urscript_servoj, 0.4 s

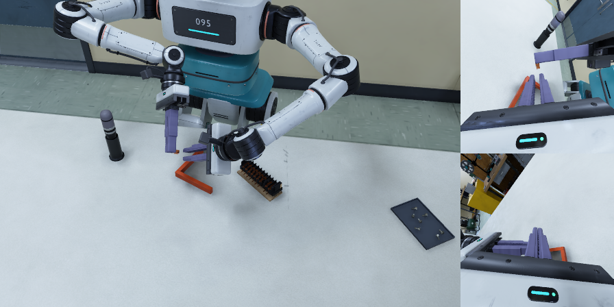R joints 103 17 -108 124 -141 76 -20, 488 31 147, 75 25 -61, -33 -67 -67, 1. L joints 96 42 -109 82 -28 65 -39, 469 75 120, -25 -75 -61, -75 -25 61, 12. Torso joints 272. Base. Camera 1229 467 961, -67 -24 -70, -33 94 0
servoj([1.8003, 0.3038, -1.8771, 2.1622, -2.4606, 1.3218, -0.3481]) # right
rq_move(253) # right
servoj([1.6679, 0.7298, -1.9099, 1.4262, -0.4952, 1.1406, -0.6865]) # left
rq_move(231) # left
set_torso([0.272])
set_base([0.000, 0.000, 0.0000])

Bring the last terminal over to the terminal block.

servoj([1.7959, 0.3004, -1.8787, 2.1601, -2.4680, 1.3223, -0.3446]) # right
rq_move(255) # right
servoj([1.6705, 0.7279, -1.9115, 1.4255, -0.4964, 1.1422, -0.6823]) # left
set_base([0.000, 0.000, 0.0003])
